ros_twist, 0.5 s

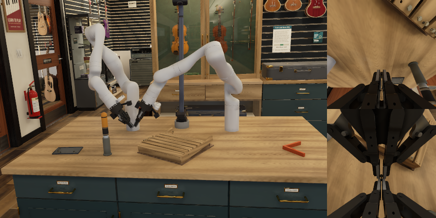R 339 -274 121, 0 61 -79, 100 0 0, 2. L 339 -233 132, -1 -51 -86, 100 -1 -1, 6. Camera 2002 176 633, -96 -14 -24, -14 99 -4

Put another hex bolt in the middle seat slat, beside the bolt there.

right_twist: {linear: {x: 0.000, y: -0.001, z: 0.001}, angular: {x: 0.00, y: 0.00, z: 0.00}}
right_gripper: {position: 0.012}
left_twist: {linear: {x: 0.000, y: 0.000, z: 0.000}, angular: {x: 0.00, y: 0.00, z: 0.00}}
left_gripper: {position: 0.003}
